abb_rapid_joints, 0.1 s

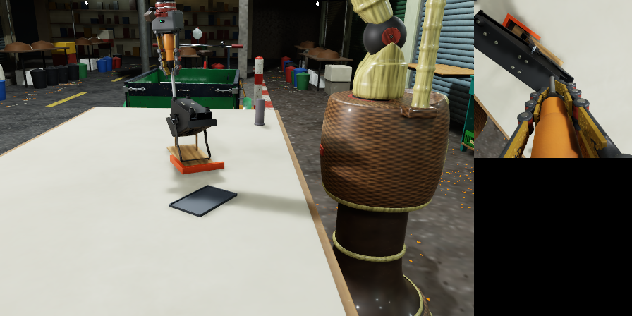R joints -1 29 17 72 0 66 116, 707 11 271, -6 0 -100, 90 -42 -5, 25. Torso joints 215. Base. Camera 454 1289 400, 3 -95 -31, -100 -3 1
MoveAbsJ [-0.8,29.2,16.6,71.6,0.1,65.5,115.9], vmax, fine, tool0;
g_MoveTo 24.6;
Set_torso [214.6];
Set_base [0.0,0.0,0.0];

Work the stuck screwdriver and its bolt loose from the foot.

MoveAbsJ [-0.4,29.6,16.3,71.0,1.4,66.8,115.0], vmax, fine, tool0;
g_MoveTo 5.9;
Set_base [-0.1,0.0,0.0];
